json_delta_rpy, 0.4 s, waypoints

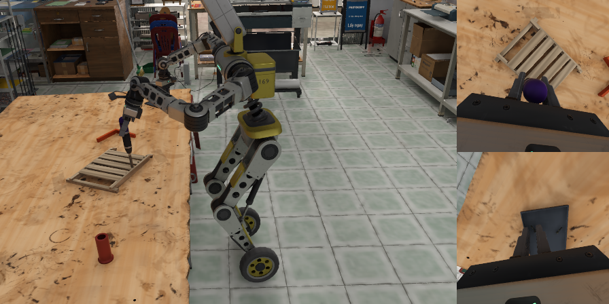R 330 -547 795, 0 0 -100, 70 72 0, 14. L 550 199 952, 44 1 -90, -3 -100 -2, 32. Base. Camera 433 1784 1664, -17 -87 -47, -98 20 -2

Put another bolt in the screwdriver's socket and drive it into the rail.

{"right": {"position": {"x": 1.2, "y": 1.2, "z": -16.6}, "rotation": {"roll": -0.5, "pitch": 0.2, "yaw": -1.0}}, "left": {"position": {"x": 0.8, "y": -0.1, "z": -4.0}, "rotation": {"roll": -0.1, "pitch": -0.6, "yaw": 0.0}, "grip": 0.00}}
